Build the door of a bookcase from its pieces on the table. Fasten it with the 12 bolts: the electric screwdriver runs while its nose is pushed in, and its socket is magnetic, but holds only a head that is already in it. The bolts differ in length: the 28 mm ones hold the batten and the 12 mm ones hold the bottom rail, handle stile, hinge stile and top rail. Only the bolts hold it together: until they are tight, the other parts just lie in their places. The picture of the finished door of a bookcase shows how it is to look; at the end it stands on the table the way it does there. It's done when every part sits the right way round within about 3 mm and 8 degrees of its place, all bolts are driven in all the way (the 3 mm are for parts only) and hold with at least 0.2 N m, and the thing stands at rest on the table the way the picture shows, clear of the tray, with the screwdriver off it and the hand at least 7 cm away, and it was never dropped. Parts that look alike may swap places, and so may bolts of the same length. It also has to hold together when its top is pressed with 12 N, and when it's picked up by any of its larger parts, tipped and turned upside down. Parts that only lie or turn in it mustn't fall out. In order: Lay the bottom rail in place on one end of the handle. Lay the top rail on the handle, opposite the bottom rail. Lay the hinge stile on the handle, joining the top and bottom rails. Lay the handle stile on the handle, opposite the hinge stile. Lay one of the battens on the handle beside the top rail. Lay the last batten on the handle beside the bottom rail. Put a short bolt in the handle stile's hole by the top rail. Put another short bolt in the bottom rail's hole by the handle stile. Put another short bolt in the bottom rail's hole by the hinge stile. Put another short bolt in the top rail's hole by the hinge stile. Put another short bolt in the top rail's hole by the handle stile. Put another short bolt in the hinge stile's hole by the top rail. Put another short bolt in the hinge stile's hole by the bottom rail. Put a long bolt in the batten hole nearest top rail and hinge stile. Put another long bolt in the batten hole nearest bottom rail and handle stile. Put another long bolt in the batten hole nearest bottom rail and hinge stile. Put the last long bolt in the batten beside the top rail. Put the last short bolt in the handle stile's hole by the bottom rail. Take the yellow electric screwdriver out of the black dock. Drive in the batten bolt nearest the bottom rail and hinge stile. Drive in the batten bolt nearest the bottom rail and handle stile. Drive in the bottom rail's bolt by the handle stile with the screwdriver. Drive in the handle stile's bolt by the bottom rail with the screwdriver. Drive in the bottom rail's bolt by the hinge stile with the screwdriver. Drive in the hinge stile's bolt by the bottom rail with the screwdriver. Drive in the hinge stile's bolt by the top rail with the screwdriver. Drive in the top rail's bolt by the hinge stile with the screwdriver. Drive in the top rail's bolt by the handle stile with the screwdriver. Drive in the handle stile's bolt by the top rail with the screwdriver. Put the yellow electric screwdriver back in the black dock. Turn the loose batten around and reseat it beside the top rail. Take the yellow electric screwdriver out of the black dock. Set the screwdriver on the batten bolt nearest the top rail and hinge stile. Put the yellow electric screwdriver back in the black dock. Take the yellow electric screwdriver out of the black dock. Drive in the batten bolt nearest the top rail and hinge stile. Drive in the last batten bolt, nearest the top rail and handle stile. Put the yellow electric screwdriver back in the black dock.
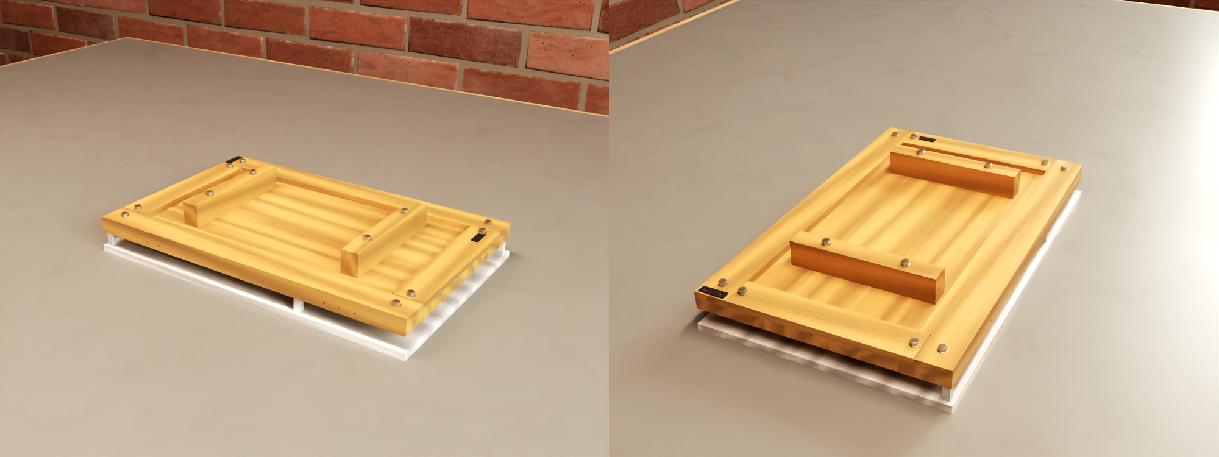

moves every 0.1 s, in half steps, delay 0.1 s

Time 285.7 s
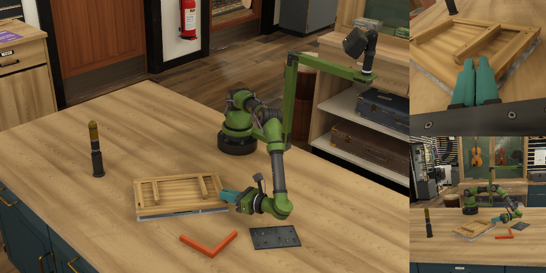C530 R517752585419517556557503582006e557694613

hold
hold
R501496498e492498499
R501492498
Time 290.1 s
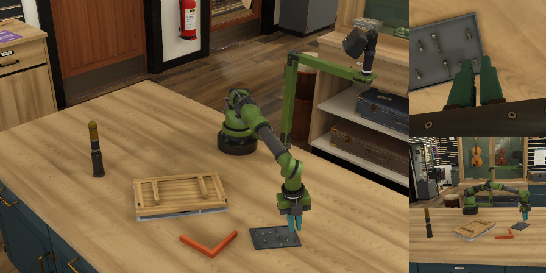C530 R573754542513599501599487510012e537685613

hold
hold
hold
hold
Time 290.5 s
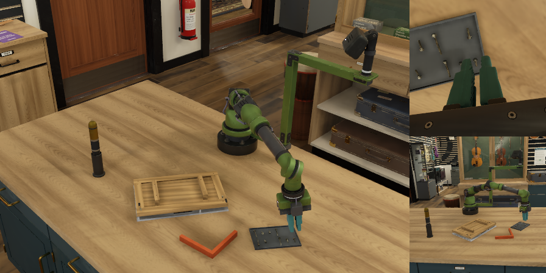C530 R573754542513599501599487510012e537685613

hold
hold
hold
hold
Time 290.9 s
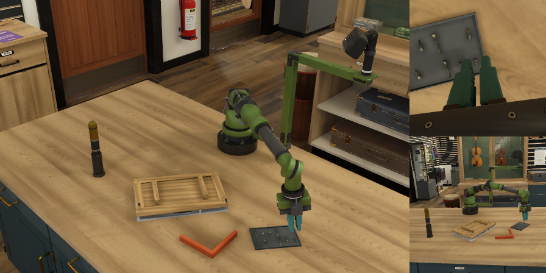C530 R573754542513599501599487510012e537685613

hold
hold
R500508500
R499518502
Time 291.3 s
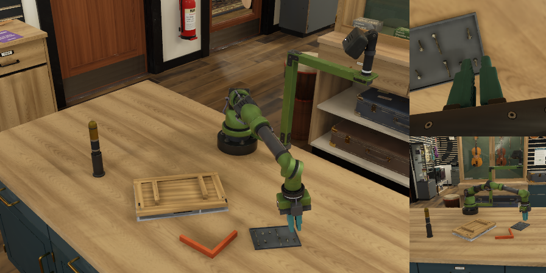C530 R573754542513599501599487510012e537685613

R499528504
R499532504
R499530502500502500500
R500524500
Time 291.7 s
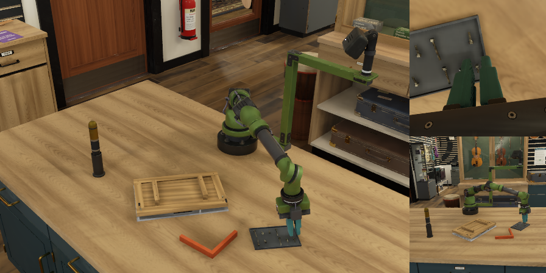C530 R573760543513599501599487510012e537687612

R500516500
R501510498
R500506500
R500502500
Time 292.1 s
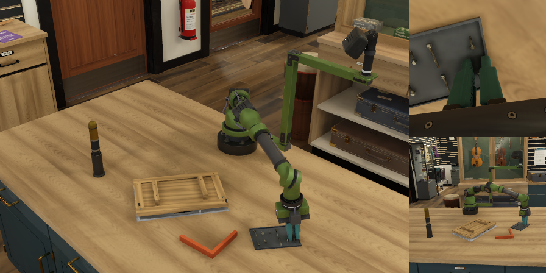C530 R573764543513599501599487509012e537689612

hold
R500502500500500500488
hold
hold
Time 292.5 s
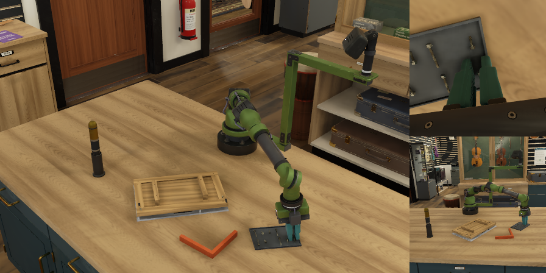C530 R573764543513599501599487509012e536688612

hold
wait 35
R500498500
R498494499
R499486502
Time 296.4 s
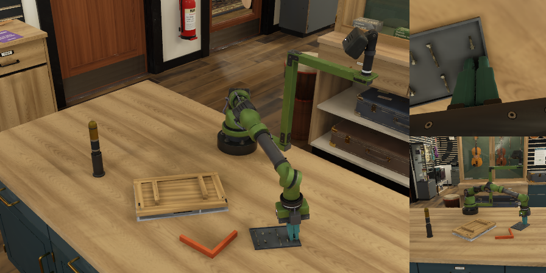C530 R573763543513599501599487509006e536688612

R496480505502498501500
R488478513506494502500
R475478525509490504500
R462482541514484503500
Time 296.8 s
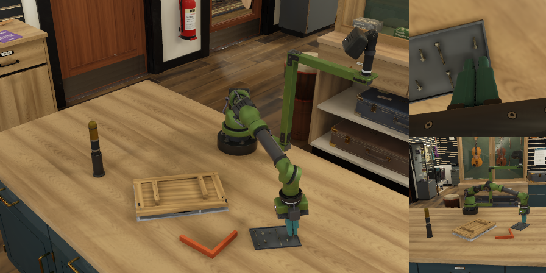C530 R571759545512599504599487512006e536686613

R451486552517478505500e466476510
R441490561521476506500
R437490565522474509500
R434490568524472510500
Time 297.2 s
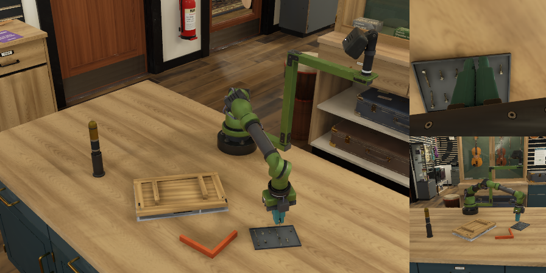C530 R560756556507598518596489526006e530681615

R434490568523472512500
R432490568523474513500
R431490565523474513500
R434490564521472513500
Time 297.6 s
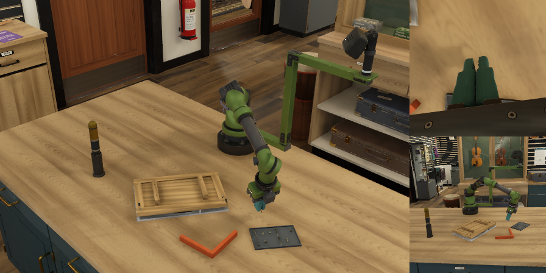C530 R546754571493594534590491543006e525674619

R434492564520472514500e486474520
R434490564519472516500
R434490564519472516500
R432488563519472518500
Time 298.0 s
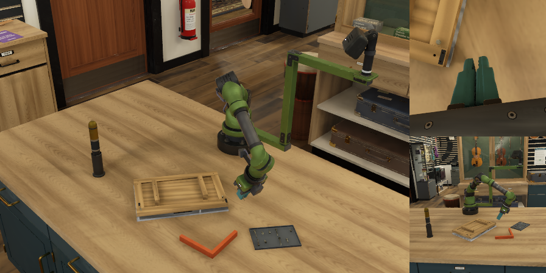C530 R532752584476587544580492559006e522667623

R434486562518472520500
R434486562516472519500
R433488559514474519500
R435490556514474519500e494474526
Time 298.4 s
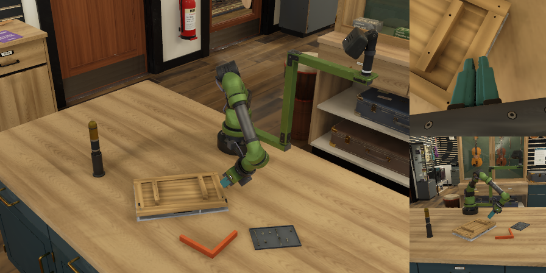C530 R517749598456576547568494573006e522660629

R441490552512476518500
R451490543510480517500
R464492531507486514500
R483496517
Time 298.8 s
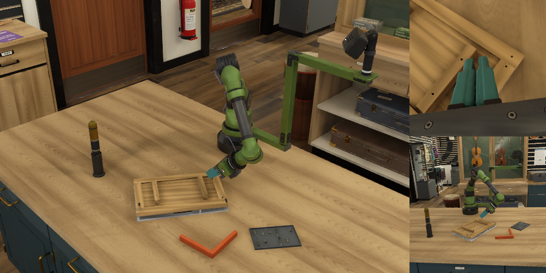C530 R506747608439566544555495583006e521655634

hold
R500500500500500500500
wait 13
R504500506
R509500514
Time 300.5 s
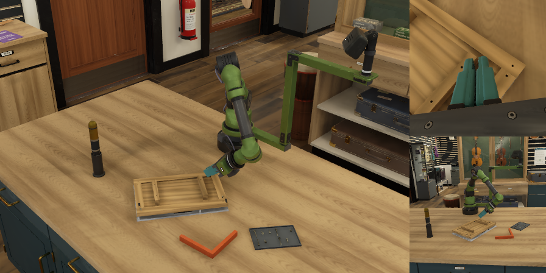C530 R504747609437565544554496584006e522654635

R514504525
R520506532
R520510530
R516516524
